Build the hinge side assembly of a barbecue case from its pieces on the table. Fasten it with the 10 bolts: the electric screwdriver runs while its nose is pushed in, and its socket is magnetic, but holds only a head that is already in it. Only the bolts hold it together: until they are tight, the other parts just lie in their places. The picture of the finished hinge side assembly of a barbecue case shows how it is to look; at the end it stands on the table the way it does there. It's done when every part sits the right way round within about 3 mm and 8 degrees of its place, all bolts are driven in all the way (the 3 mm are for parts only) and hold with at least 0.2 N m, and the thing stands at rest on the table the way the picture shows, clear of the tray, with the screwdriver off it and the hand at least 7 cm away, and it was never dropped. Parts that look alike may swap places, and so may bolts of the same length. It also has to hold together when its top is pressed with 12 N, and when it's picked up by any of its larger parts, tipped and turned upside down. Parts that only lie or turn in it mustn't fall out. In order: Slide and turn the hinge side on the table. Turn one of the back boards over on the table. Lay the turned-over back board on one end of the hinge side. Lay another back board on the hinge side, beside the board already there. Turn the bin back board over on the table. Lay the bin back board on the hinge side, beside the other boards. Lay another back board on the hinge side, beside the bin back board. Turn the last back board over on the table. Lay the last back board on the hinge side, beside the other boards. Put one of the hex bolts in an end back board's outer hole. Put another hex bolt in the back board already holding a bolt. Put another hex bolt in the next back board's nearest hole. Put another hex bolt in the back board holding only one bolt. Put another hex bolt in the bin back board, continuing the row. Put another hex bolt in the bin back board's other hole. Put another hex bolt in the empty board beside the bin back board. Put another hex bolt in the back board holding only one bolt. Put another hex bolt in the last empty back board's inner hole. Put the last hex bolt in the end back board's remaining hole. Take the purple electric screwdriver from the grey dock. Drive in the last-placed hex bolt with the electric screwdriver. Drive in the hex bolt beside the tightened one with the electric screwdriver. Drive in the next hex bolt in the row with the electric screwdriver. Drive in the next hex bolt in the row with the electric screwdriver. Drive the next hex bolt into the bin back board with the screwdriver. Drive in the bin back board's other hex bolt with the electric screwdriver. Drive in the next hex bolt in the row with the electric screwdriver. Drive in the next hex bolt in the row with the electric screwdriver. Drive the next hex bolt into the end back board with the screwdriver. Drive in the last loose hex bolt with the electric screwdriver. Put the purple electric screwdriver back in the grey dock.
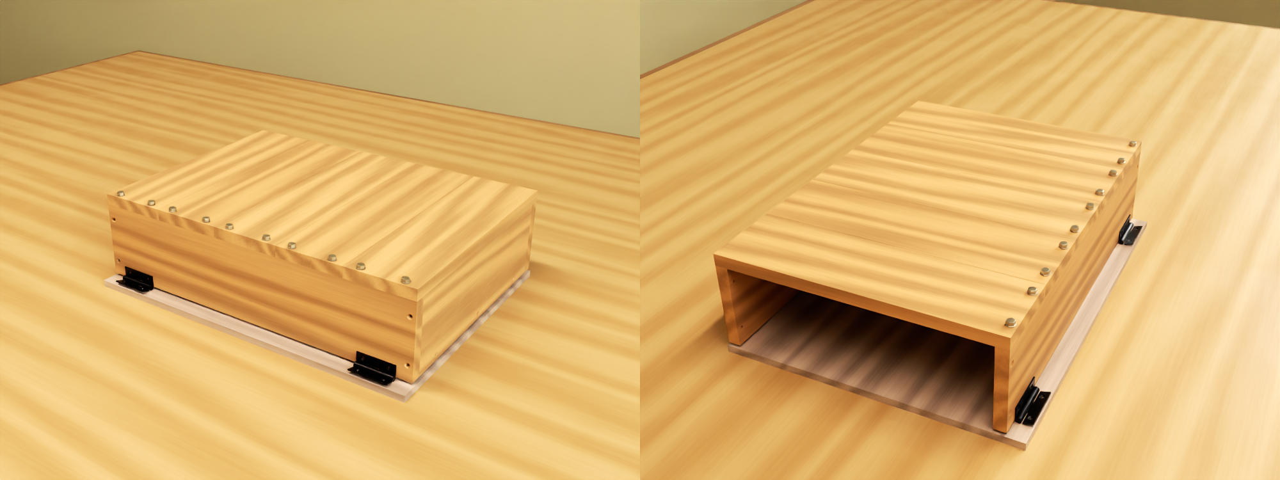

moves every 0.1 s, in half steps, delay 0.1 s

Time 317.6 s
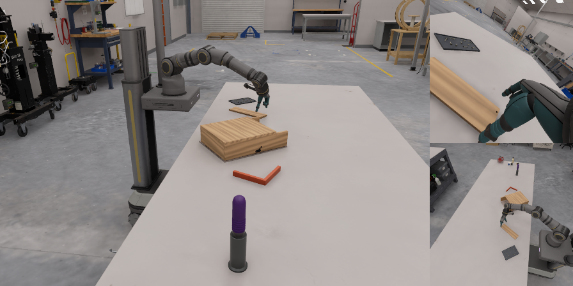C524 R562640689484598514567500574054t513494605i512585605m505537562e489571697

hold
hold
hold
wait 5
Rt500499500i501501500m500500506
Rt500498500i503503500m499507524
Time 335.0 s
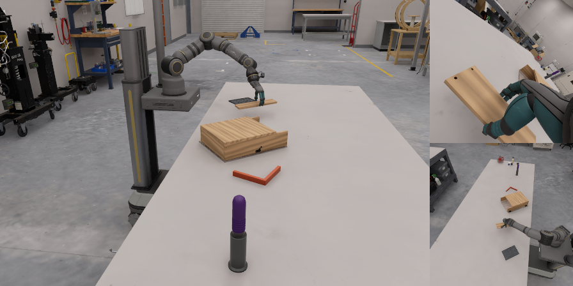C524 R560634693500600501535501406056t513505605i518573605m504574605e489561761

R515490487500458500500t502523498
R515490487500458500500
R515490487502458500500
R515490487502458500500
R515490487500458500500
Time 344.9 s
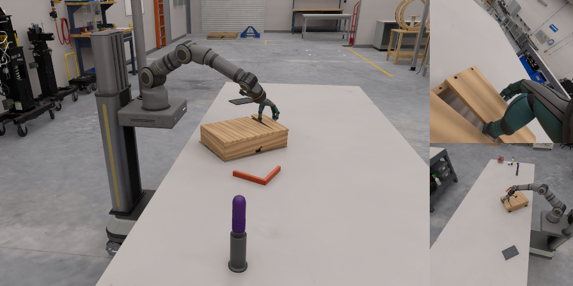C524 R559631612502600498592499540056t514505605i518573605m504574605e469558632

Rt500522497i499485499m500491499
R498498502t500520497i499487499
Rt500517498i500488499m501493499
Rt500514498i500490499m500494499
Rt500512499i500492500m500495500
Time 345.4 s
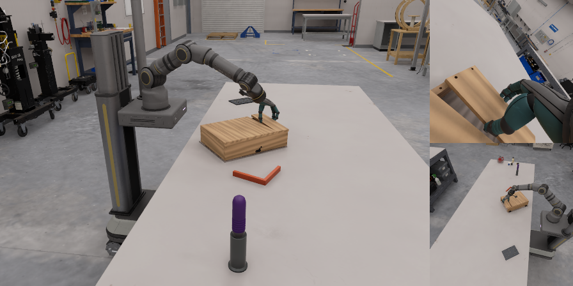C524 R559631612502600497592499540051t513508605i518571605m504572605e469558633

Rt500510499i500493500m500496500
Rt501509500i500495500m500497500
Rt501508500
Ri499495500
Rt501510500
Rt501512499i499493499m500496499
Rt501513499
Rt501514498i500492499m500495499
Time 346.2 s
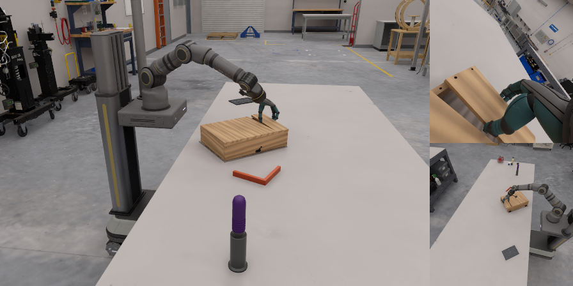C524 R559631612502600497592499540051t513507605i517571605m503572605e469558633

Rt501512499i500492500
Rt501511499i500493500m500496500
Rt501508500i500494500m500497500
Rt500507500i500495500
Rt500506500i500496500
R500500500500502500500
Rt501508500
R502500500t500504500i500498500m500499500
Rt500499500i500501500m500501500
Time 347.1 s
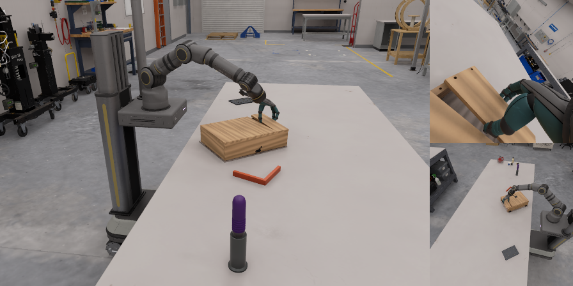C524 R559631612502600497592499539052t513507605i518571605m503572605e469558633

hold
Rt500498500i500502500m500502500
Rt500498500i500502500m500503500
Rt500496500i500504500m500504500
Rt500497500i500503500
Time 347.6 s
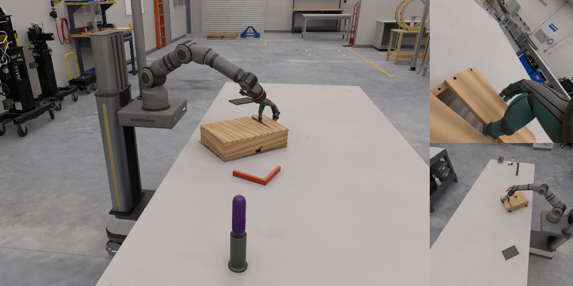C524 R559631612502600497592499539057t513504605i518574605m503575605e469558633

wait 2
Rt500498500i500501500m500501500
R500498502494500504500t500497500i500502500
R500494506487500511500
R499492508483500519500i500501500
R497490510483498521500t500497499
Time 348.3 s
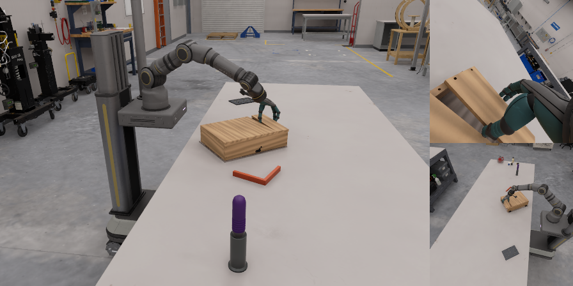C524 R559631612499600494592503539063t513502605i518578605m503578605e470558634

R497492510483498521500
R497494508485498519500t499500500
R500496506489500513500t500501500
hold
hold
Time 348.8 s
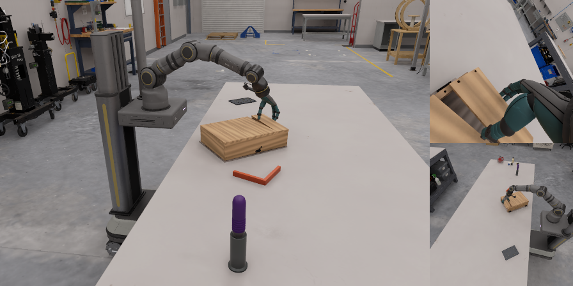C524 R558629614484597482590521538066t513500604i518578605m503578605e474559641

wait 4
R498500498
R496500498
R494500498
R492498499
R490498499
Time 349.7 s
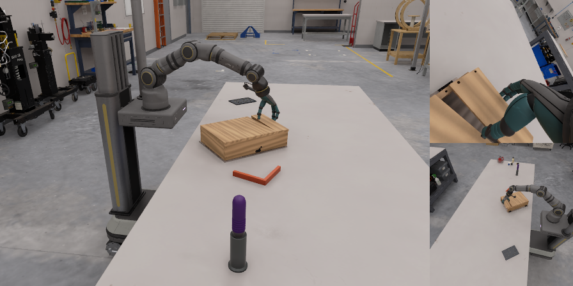C524 R558629614484597482590522538065t513501604i518578605m503578605e474558641

R490498499
R490500497
R490500497
R488500497
R490498497
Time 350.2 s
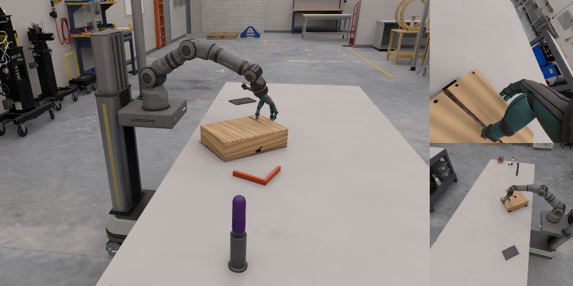C524 R555629614484597482590522538065t513501604i518578605m503578605e473556641

R490500497
R492500495
R494498498
R500500500i500498500
R502500500m501497500
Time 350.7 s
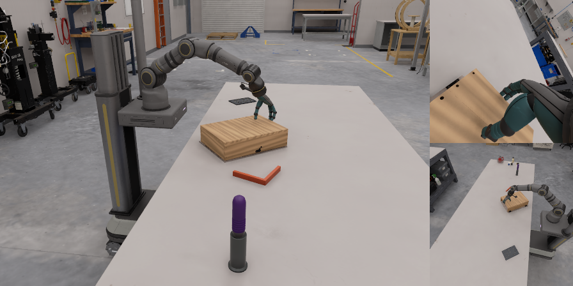C524 R554629613484597482590522538067t513501604i518580605m503581605e472555641

Ri500497500m501496500
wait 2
Ri500498501m500497500
hold
R498490500500500498500t500496500i499502501m500501500
R498468498502500494500t500494500i499504500m500503500
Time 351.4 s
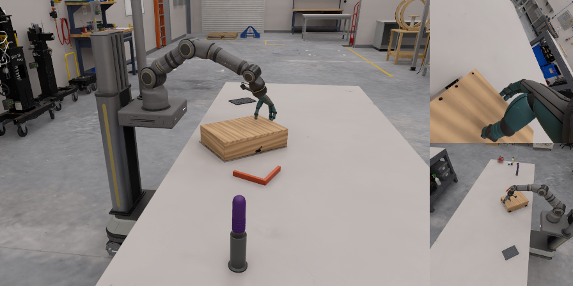C524 R554629613484597482590522538065t513501604i518579606m504579605e472555641

R500450494507500488500i499505500m500504500
R505452492511500481500i500503499
R509462491514500475500m500502500
R509474493514500473500i501500500
R507480492511500479500
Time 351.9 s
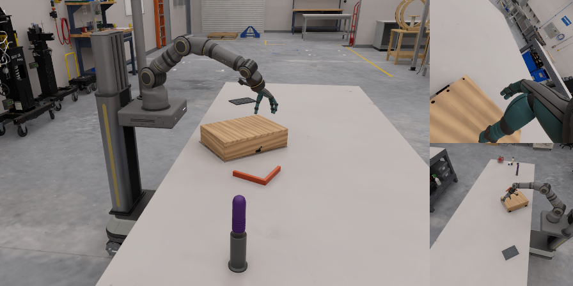C524 R556620612497599488592508539076t513495604i517583605m504583605e468551639

R504490496
hold
R502498500502500498500
hold
hold
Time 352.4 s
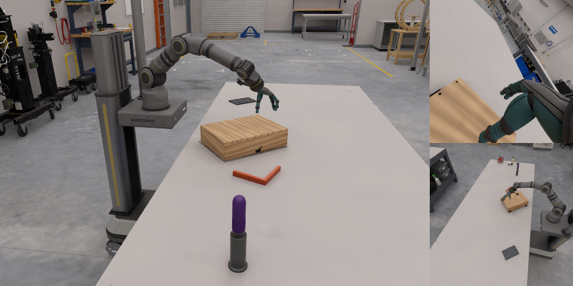C524 R557619612504600492592499539076t513495604i518584606m504583605e465550636

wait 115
Rt500499500i498502500m500487498
Rt500497500i497504499m500466486
Rt500496499i496504498m501457467
Rt500496499i496503499m502468462
Rm501486471
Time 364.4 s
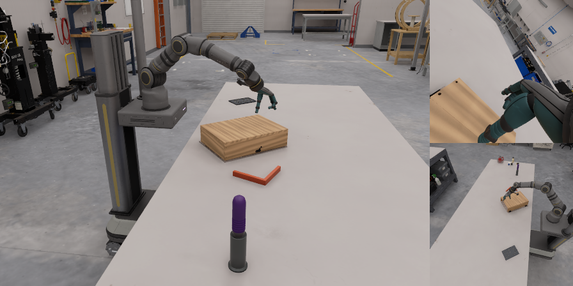C524 R557619612504600493592499539062t513491604i515587605m504544584e465550636

hold
Rm500499495
hold
hold
R497502510t500504501i500492500
R494506534500496502500t500508500i500486493
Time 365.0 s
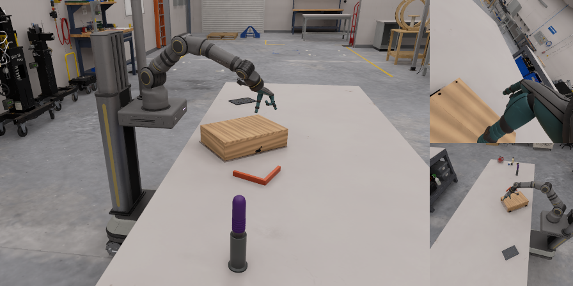C524 R557619612504600492592499539060t513489603i513589604m505537562e465550636

R492510562500490502500t500511496i500484489
R488516587502486502500t500513490i500488488
R487518603502484502500t500513487i501490493
R487520615504482504500t500511490i501490497
R486518617504482504500t500511494i501491499
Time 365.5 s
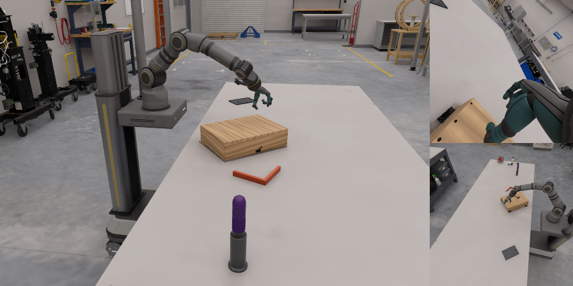C524 R554622629504600493588500547031t513508594i513567592m505537562e463546640

R484516619504482504500t501510498i501489500
R482516617504482504500t501511499i501490500
R482516617502482502500t502509500i501495500
R482518617504482502500t501506500i501496500
R482516617504482502500t500505500
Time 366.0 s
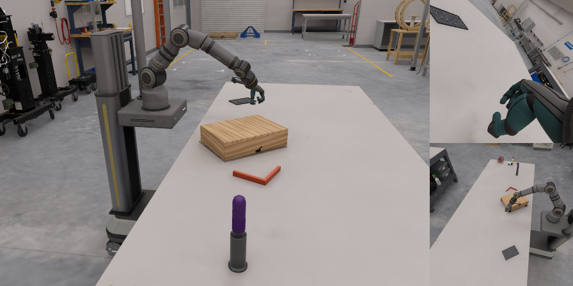C524 R551626656502600496581501559010t514522591i515554592m505537562e462542647

R484518617504482504500t499498499i500496498
R486518617502480504500t500504497i501490495m500500498
R486518617502480504500t501511494i502486492m500500497
R486518617504482504500t502513494i503487493
R485518615504482502500t501509497i500495498m500500497
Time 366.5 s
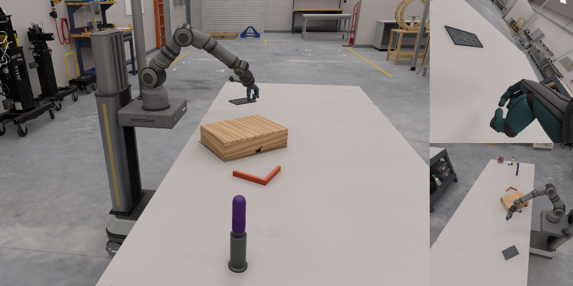C524 R548630683499600498571502570000t515530587i518542586m505537560e465542654

R485516615504482502500t500496504i497510506m500500503
R484516617504482502500m500500502
R484516617504482502500
R484518617504482504500m500500501
R484516617502482502500
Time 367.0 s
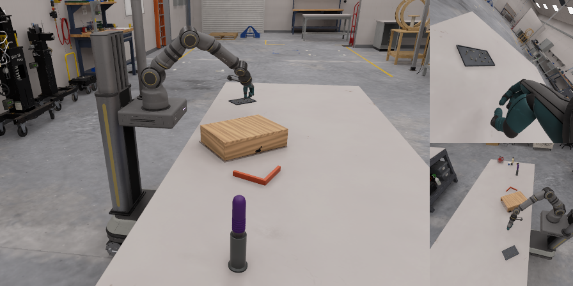C524 R544634710497600500560501580002t515528590i515550592m505537561e470545662

R484516617502482502500m500500501
R484516617504482502500
R485518615504482502500
R483518615504482502500e516540565
R483518613504482502500
